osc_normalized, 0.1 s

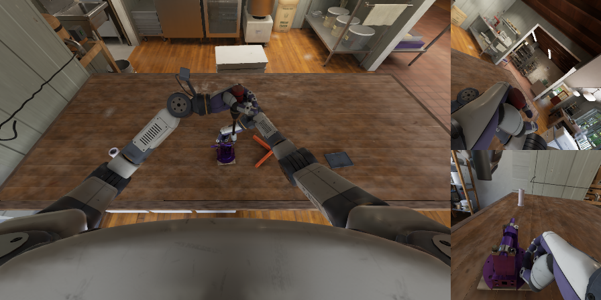R 532 8 19, -50 22 -84, 19 97 14, 0, tips 18 40 106, 19 50 107, 7 45 63, -10 43 56, -22 42 51. L 457 -90 362, -50 -86 -2, -86 50 -4, 9, tips 16 -16 126, 20 -37 117, 6 -43 77, -10 -39 76, -22 -36 74. Base. Head 0 58. Camera 119 0 657, 53 0 -85, 0 -100 0

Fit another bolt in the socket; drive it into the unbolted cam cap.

[0.000, 0.000, 0.000, 0.000, 0.000, 0.000, 1.00, 0.000, 0.000, 0.000, 0.000, 0.000, 0.000, 0.000, 0.000, 0.000, 0.000, 0.000, 0.000, 0.000, 0.000, 0.000, -0.001, 0.000, 0.057, 0.000, 0.000, 0.000, 0.87, 0.000, 0.000, 0.000, 0.000, 0.000, 0.000, 0.000, 0.000, 0.000, 0.000, 0.000, 0.000, 0.000, 0.000, 0.000, 0.000, 0.000, 0.000, 0.000, 0.000]
